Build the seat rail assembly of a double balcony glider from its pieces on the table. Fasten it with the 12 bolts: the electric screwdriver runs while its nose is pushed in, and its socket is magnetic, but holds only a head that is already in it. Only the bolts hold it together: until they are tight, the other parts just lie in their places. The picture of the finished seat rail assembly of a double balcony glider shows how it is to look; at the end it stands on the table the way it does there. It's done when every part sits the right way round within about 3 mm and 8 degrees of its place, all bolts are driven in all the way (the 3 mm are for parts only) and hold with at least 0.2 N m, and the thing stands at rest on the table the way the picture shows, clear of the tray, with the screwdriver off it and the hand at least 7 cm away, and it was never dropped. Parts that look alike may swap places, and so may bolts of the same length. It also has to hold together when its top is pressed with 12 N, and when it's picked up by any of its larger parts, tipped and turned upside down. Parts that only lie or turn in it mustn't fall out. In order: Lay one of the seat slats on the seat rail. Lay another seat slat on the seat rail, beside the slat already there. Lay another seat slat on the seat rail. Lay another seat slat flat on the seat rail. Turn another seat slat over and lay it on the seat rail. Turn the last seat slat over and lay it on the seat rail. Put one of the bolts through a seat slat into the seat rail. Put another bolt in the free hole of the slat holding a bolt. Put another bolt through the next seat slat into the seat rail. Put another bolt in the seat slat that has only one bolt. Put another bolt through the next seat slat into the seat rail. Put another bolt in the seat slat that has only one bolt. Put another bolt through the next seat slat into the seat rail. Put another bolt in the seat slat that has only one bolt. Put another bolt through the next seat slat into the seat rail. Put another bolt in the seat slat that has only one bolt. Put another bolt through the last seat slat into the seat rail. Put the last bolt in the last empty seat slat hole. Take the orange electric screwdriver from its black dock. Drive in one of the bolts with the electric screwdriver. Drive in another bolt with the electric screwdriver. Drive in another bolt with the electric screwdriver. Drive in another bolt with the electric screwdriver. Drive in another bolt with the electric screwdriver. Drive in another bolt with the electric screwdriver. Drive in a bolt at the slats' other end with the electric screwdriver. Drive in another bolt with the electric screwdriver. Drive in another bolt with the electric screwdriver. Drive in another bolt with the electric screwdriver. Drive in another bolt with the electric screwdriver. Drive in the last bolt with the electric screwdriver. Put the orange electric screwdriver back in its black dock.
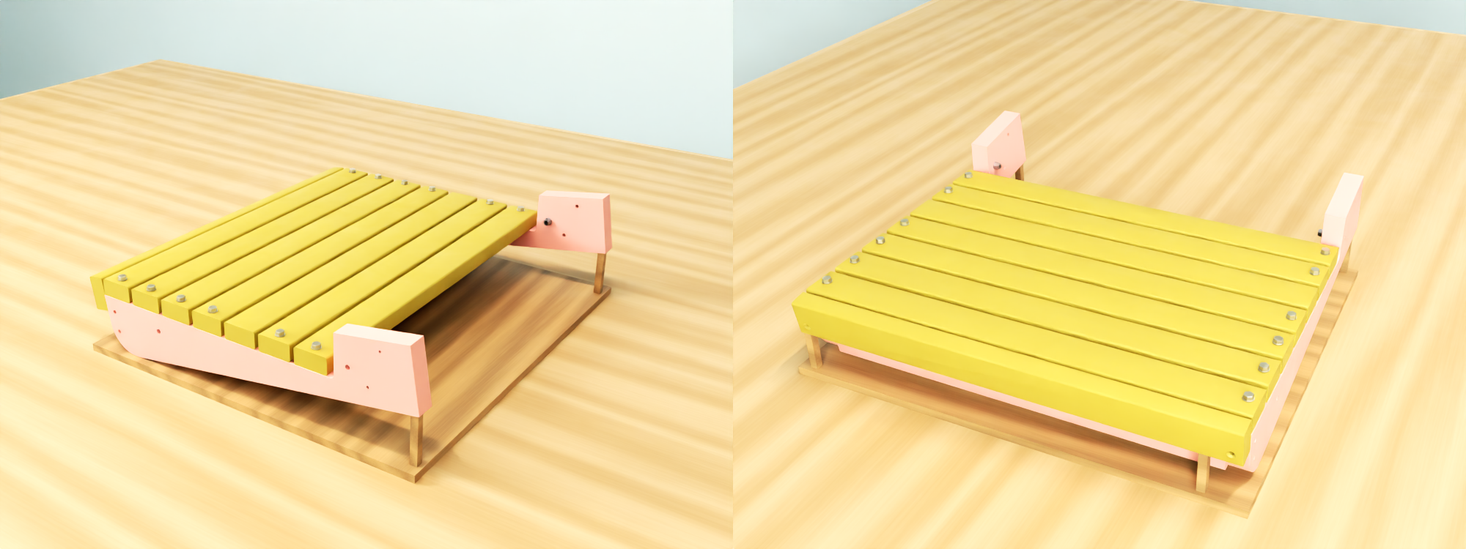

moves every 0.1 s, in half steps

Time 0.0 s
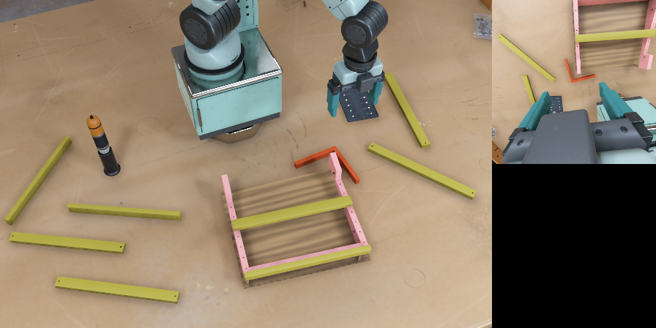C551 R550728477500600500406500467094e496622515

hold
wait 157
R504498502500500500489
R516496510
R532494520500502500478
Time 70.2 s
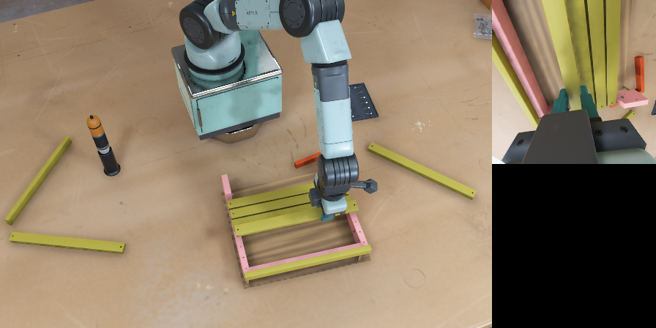C551 R534781439496598518479481596026e524661480

R497522503
R497524503
R500520500
R500512500
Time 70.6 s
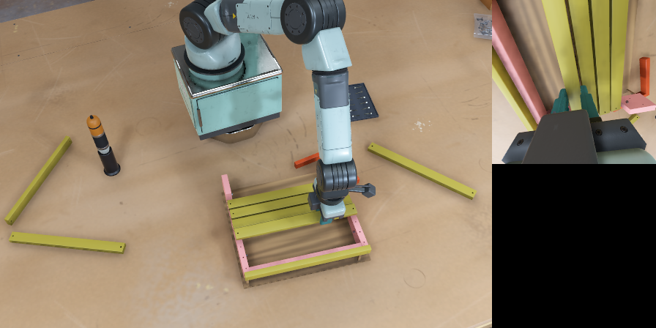C551 R534785439496598519479481596026e524664478

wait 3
R500498500
hold
hold
R500502500
R500504500
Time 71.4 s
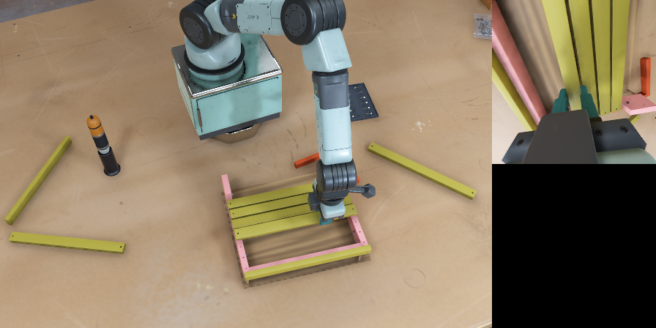C551 R534786439496598518479481596026e525664478

R500504500
R500502500500500500514
R500500500500500500506
hold
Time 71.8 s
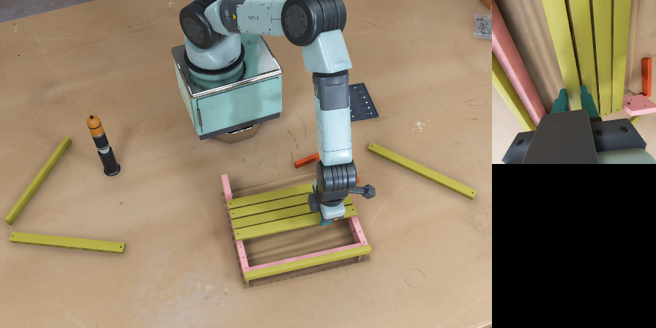C551 R534786439496598518479481596033e525665478

hold
hold
hold
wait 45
R499494498
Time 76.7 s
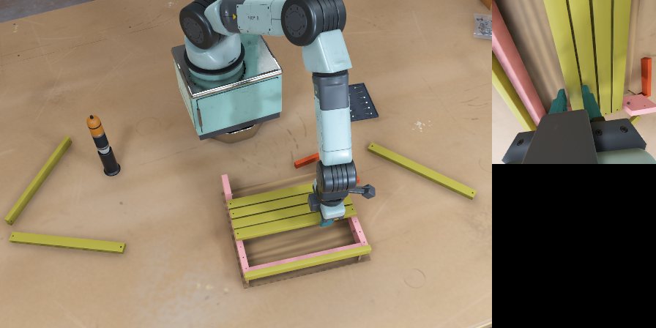C551 R534786439496598519479481596032e525665478

R497480500
R495470497500502500504
R491470495498502501500
R481476487496506501500
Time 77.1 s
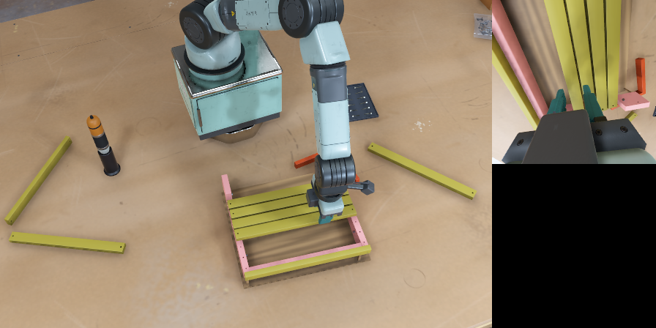C551 R532780438496598518481482596036e523661480

R466482471494514502500
R448490455490522503500
R429496445487528506500
R417498444487530506503
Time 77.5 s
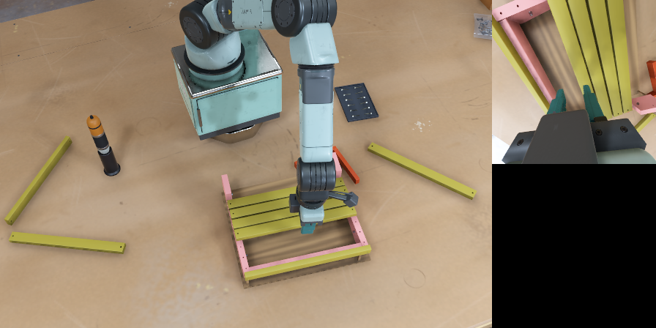C551 R520778428496599510498490599039e520660477

R412496443485530507500
R409496446485530507500
R404496449485530507500
R399498453485530507503
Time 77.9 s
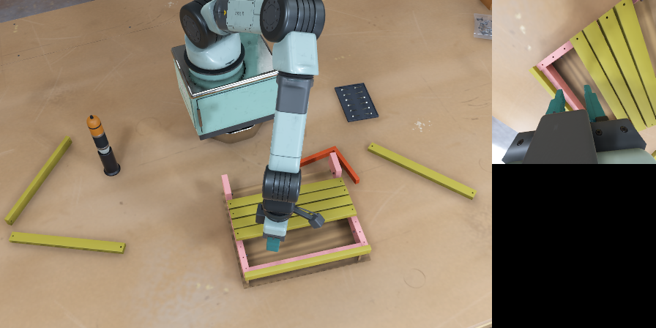C551 R500778417492600501521501598042e514660472

R400500458486532509500
R400502463486532509500
R396500469485530510500
R393500477486530511500
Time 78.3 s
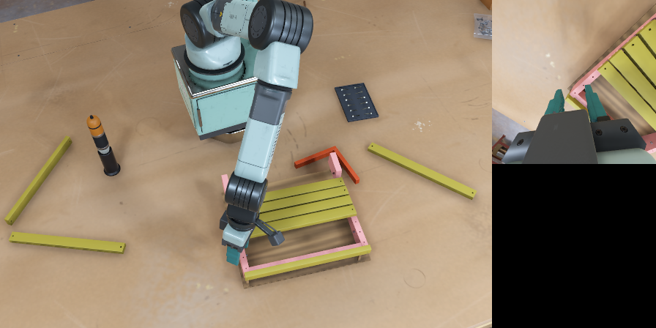C551 R478778409485599493542512590042e508662467

R391502484488530510500
R392504488488530510503
R393500492489528512500
R394500497489528512504
